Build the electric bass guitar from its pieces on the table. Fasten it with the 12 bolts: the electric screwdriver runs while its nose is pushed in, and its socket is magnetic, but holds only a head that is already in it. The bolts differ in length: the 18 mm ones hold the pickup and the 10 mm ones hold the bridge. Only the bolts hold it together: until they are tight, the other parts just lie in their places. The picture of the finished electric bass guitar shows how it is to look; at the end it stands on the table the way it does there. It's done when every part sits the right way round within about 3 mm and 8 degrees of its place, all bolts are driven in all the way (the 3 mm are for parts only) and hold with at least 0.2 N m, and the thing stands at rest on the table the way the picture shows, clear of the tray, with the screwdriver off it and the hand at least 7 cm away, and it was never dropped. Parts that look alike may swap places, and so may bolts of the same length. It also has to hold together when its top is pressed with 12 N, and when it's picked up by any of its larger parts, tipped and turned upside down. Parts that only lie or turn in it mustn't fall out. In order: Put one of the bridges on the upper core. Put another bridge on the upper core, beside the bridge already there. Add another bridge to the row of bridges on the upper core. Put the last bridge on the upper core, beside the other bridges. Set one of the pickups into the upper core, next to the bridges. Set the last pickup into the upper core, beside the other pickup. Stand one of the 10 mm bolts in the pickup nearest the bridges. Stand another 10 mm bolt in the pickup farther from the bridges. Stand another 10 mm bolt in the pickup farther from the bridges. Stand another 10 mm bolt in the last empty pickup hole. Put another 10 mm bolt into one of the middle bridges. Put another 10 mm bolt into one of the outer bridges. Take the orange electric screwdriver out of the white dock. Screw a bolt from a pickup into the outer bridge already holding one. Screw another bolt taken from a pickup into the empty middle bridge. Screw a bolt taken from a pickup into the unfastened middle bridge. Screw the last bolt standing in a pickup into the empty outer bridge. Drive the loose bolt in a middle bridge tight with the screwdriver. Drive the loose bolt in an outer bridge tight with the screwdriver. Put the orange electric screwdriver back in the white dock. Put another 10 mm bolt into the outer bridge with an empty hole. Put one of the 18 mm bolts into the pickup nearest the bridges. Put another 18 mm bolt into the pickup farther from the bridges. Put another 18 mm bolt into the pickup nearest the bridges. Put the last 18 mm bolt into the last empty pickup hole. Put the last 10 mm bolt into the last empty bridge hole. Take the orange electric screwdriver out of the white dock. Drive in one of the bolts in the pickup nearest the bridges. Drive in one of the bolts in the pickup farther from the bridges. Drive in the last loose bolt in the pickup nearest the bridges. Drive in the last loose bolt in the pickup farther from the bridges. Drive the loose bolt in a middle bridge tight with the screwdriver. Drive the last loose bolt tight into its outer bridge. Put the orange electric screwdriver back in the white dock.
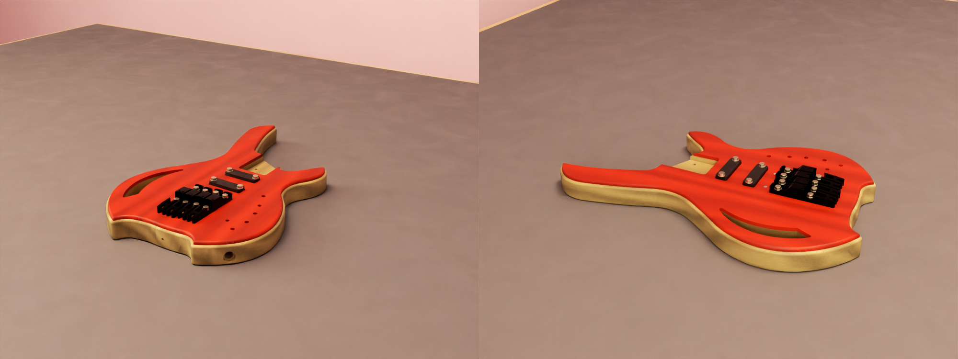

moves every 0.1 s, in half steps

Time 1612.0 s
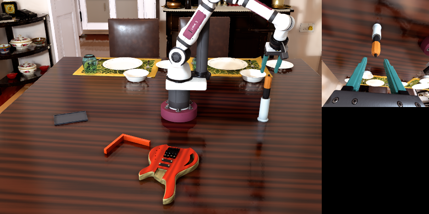C525 R611620594501591542400499504046

hold
hold
hold
hold
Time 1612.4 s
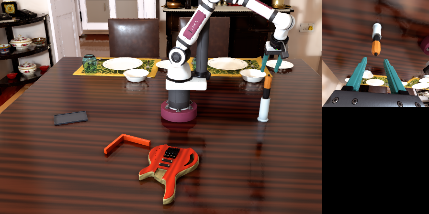C525 R611620595501591542400499504046

hold
hold
hold
hold
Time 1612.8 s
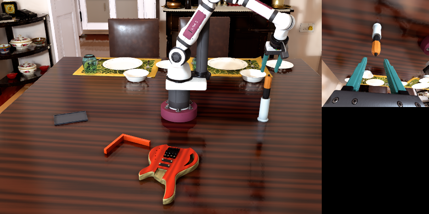C525 R611620595501591542400499504046

done
